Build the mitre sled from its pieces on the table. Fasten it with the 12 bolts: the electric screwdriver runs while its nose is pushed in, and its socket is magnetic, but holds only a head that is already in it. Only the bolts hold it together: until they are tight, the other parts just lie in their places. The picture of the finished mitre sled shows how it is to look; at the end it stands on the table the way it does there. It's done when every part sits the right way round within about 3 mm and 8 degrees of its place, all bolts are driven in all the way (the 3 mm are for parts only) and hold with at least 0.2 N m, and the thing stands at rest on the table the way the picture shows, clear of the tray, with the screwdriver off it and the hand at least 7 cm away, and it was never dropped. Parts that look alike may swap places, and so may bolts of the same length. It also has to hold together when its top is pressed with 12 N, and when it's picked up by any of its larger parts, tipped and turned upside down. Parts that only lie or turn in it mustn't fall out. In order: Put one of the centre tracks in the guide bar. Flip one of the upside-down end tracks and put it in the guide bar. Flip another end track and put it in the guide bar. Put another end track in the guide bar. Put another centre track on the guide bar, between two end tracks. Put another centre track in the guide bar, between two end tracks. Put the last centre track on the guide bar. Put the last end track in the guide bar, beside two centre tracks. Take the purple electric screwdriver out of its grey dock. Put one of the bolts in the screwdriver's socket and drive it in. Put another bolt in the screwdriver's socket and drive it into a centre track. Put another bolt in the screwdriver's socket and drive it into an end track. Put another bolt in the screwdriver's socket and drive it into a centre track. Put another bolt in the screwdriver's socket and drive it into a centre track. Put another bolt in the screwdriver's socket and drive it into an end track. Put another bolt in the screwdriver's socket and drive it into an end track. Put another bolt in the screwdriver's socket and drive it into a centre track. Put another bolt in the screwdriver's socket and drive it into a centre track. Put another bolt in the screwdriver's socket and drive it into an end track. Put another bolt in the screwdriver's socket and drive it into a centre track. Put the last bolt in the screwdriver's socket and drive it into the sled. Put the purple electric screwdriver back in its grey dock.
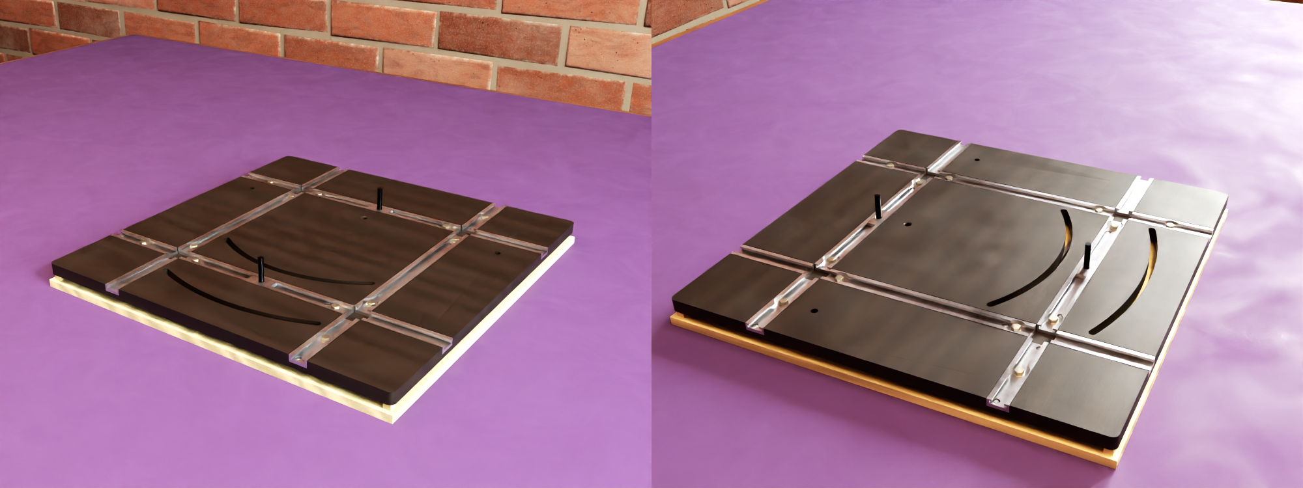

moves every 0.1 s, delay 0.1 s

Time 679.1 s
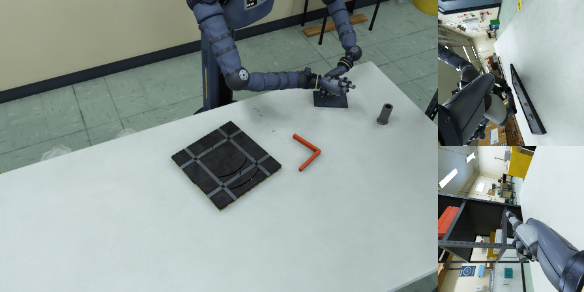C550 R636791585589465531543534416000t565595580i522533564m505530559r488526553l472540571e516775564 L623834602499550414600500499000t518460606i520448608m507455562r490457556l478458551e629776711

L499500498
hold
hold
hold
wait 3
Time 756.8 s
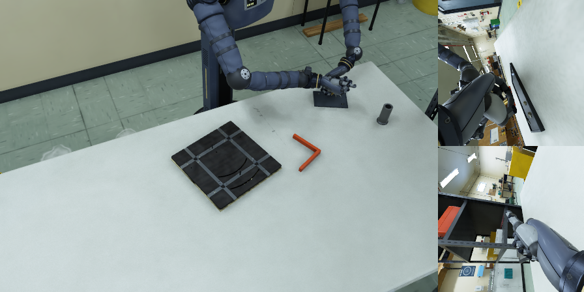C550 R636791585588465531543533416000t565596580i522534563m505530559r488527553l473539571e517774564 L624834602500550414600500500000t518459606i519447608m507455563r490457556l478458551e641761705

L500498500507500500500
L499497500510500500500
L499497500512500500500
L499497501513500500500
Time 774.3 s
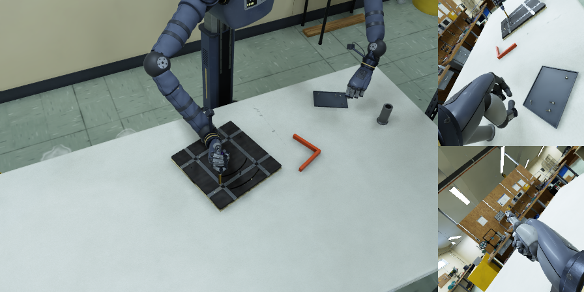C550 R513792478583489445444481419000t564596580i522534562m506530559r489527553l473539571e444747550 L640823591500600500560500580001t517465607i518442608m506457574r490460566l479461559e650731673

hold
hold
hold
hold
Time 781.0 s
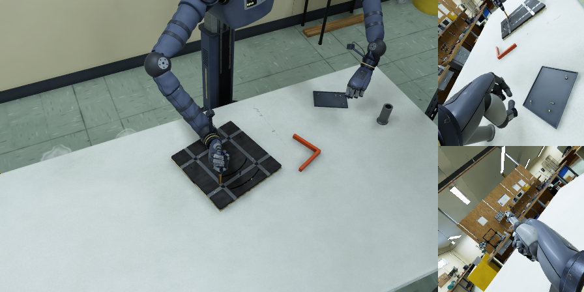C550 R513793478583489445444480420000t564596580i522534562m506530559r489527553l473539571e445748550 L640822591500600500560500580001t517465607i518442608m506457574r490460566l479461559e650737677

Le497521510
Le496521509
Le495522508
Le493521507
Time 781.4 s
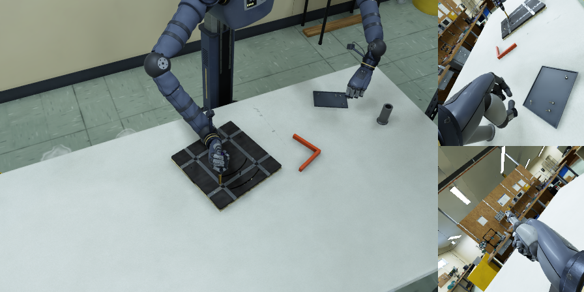C550 R513793478583489445444480420000t564596580i522534562m506530559r489527553l473539571e444748550 L640822591500600500560500580001t517465607i518442608m506457574r490460566l479461559e648747681

Le492522506
Le492523505
Le491523504
Le490523503
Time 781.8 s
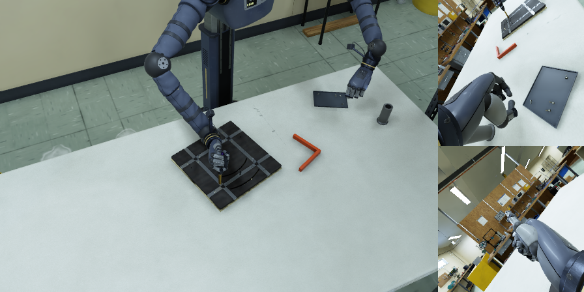C550 R513793478583489445444480420000t564596580i522534562m506530559r489527553l473539571e444748550 L640822591500600500560500580001t517465607i518442608m506457574r490460566l479461559e644756683

Le488523502
Le487523500
Le486523499
Le485523498
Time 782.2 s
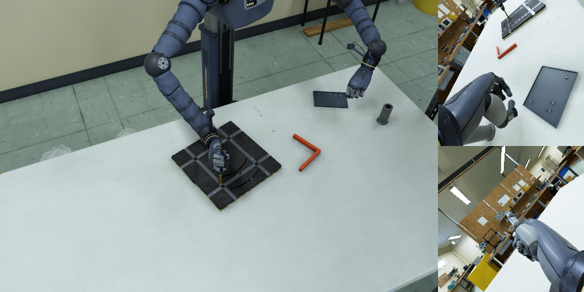C550 R513793478583489445444480420000t564596580i522534563m506530559r489527553l473539571e444748550 L640822591499600500560501580001t517465607i518442608m506457574r490460566l479461559e639766684

hold
hold
hold
hold
hold
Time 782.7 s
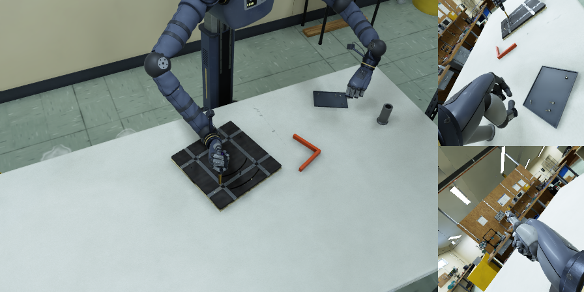C550 R513793478583489445444480420000t564596580i522534563m506530559r489527553l473539571e444748550 L640822591500600500560500580001t517465607i518442608m506457574r490460566l479461559e637770683

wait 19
R500503501 L500501500500502499500
R500501500 L499501501500505498500
R499497500 L498501502499508496500
R499492500 L498501502498512494500
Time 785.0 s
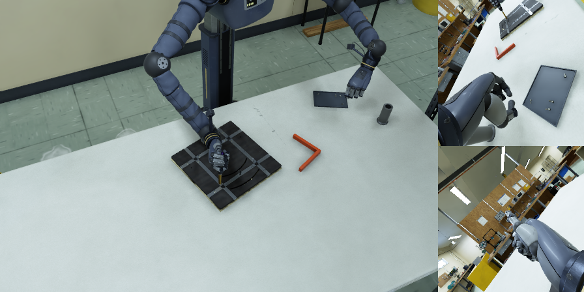C550 R513792478583489445444480419000t564596580i522534562m506530559r489527553l473539571e444747550 L640823591502600500564499577001t517465607i518442608m506457574r490460566l479461559e637769683

R502485502 L497502504498515492500
R505476505500499499500 L497503505498517491500
R512477515500498500500e493487500 L497503506498517492500
R520482524500497500500 L497502506498516492500
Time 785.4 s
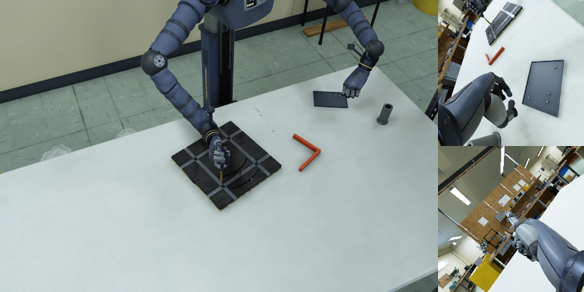C550 R514785480583488446445482419000t564596580i522534562m505530559r488527553l473539571e441743551 L639824592513599495580492560001t517465607i518442608m506457574r490460566l479461559e637769683

R528488530500496500500 L498502505498516492500
R533491534500495500500 L498503505498517493500
R534493538500493500500 L498504506499518493500
R534495539500492500500e508505496 L498503506499518493500
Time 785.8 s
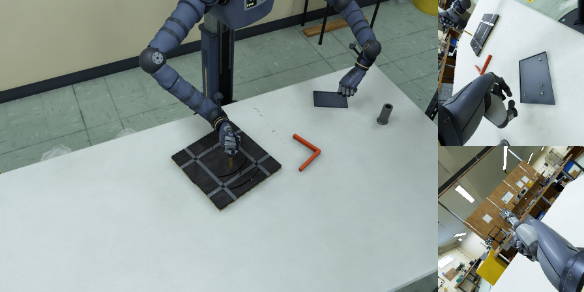C550 R527781493586488451450482415000t564596580i522534562m505530559r488527553l473539571e442743550 L638825594522597487591484539001t517465607i518442608m506457574r490460566l479461559e638768683

R533496538500491500500 L497503505499517493500
R533496538500489500500 L498503504499517493500
R532496539500488501500 L498502504499517493500
R532496540500487501500e510505497 L497502505499517494500
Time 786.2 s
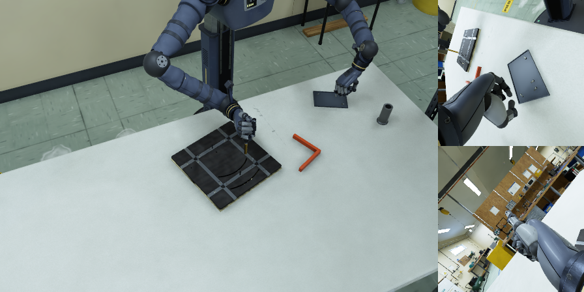C550 R541779511592488464462482409000t564596580i522534562m505530559r488527553l473539571e445746549 L638826596528594479596474514001t517465607i518442608m506457574r490460566l479461559e639767683

R531495541500485500500 L498503506499518494500
R529494540500484500500 L499504506500518494500
R529495540500484500500e510503496 L499503505500518495500
R529495539499484500500 L498502505500518495500
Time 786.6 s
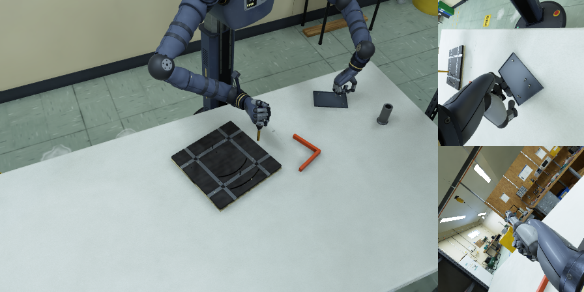C550 R555777529598488484482482403000t564596580i522534562m505530559r488527553l473539571e450748547 L637827598530591471593466489001t517465607i518442608m506457574r490460566l479461559e639766683

R528495537500483501500 L499502505500518495500
R526494535500482501500 L499502505500518495500
R525495536500481500500e511499495 L499502506501518495500
R523497536500481500500 L499502505501517495500
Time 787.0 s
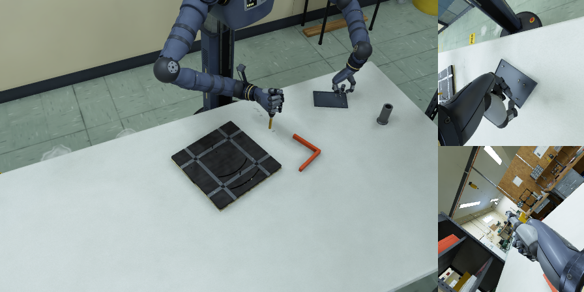C550 R567775546599487510508482402000t564596580i522534562m505530559r488527553l473539571e455750546 L636828600528589462584459464001t517465607i518442608m506457574r490460566l479461559e640765683

R522497534500481501500 L499502505501518496500
R521497532499483501500 L499503505502518496500
R516498525499487501500 L499503505502518496500
R510499516500491501500e509498496 L498502505502519496500
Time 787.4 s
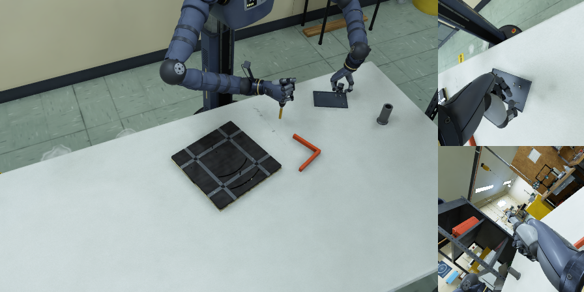C550 R576774562593488535533482407000t564596580i522534562m505530559r488527553l473539571e460751544 L635829602522588458568455442001t517465607i518442608m506457574r490460566l479461559e641763682

R504499508500495500500 L499502504502518496500
R501499502 L499502504503518497500
L498501504503518497500
R500499500499500501500 L498502504503518497500
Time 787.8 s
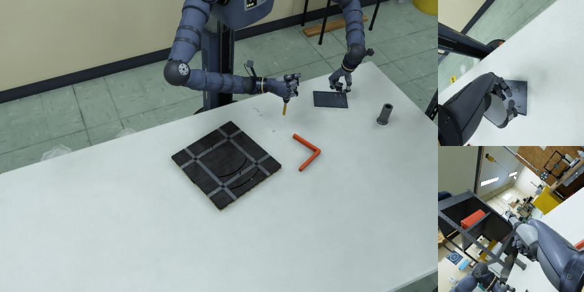C550 R578774565590487541538482409000t564596580i522534562m505530559r488527553l473539571e462750544 L635830603515588455547454424001t517465607i518442608m506457574r490460566l479461559e641762680

L499502503503518497500
L500502504504517497500
L499502504505517497500
L499502504506518498500
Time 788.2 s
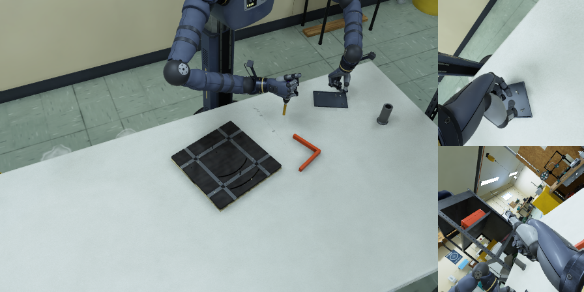C550 R578774565590488541538481410000t564596580i522534562m505530559r488527553l473539571e462750543 L634831605507590457523457413001t517465607i518442608m506457574r490460566l479461559e642761678

L499502503506518498500
L499502503506518498500
L498502503506518498500
L499501503506517497500
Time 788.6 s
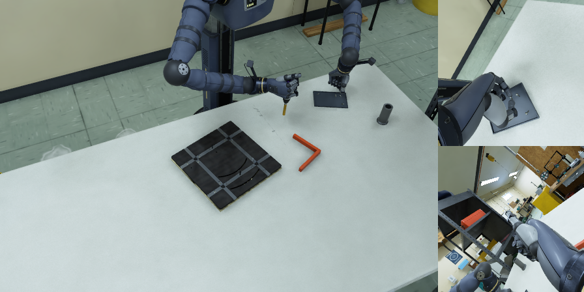C550 R578774565591488541538481410000t564596580i522534562m505530559r488527553l473539571e462750543 L633832607499594465496465406001t517465607i518442608m506457574r490460566l479461559e641760674

L499501502507516497500
L499501502508516496500
L499501501509516495500
L498502501510516495500
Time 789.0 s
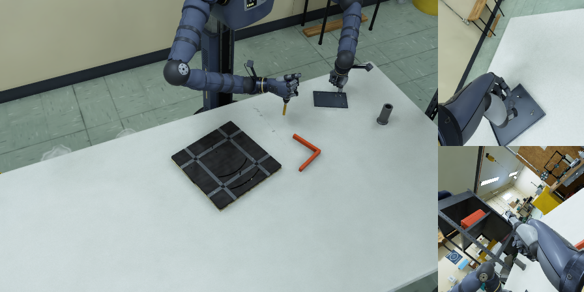C550 R578774565591488541538481409000t564596580i522534562m505530559r488527553l473539571e462750543 L633833608496597476471476407001t517465607i518442608m506457574r490460566l479461559e641759669

L499501502510515496500
L499501502509515496500
L498501501509515495500
L498502501509516495500e495493482
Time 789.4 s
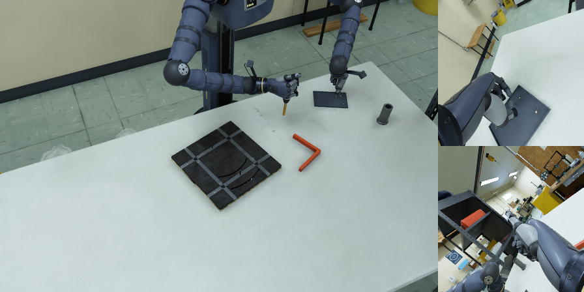C550 R578774565591488541538481409000t564596580i522534562m505530559r488527553l473539571e462750543 L632834609498600491449491414001t517465607i518442608m506457574r490460566l479461559e639758662

L498503501509514496500
L498506501507511497500
L498508501504507498500
L500507501502504499500
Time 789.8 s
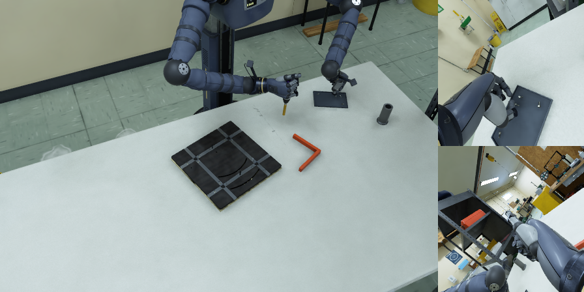C550 R578774565591488541538482409000t564596580i522534562m505530559r488527553l473539571e462750544 L631836610503600503434504425001t517465607i518442608m506457574r490460566l479461559e637757657

L500504500
L500502500
hold
hold
